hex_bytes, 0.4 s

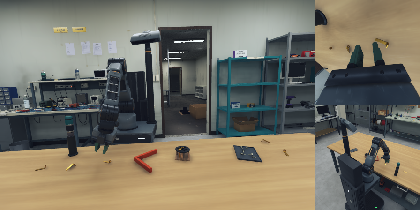R -278 301 683, -33 93 16, 94 34 -1, 28. Base. Camera 369, -1 15 99, 100 4 0

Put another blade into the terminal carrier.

78B5AA8FF5A77A9AB2B50800800800
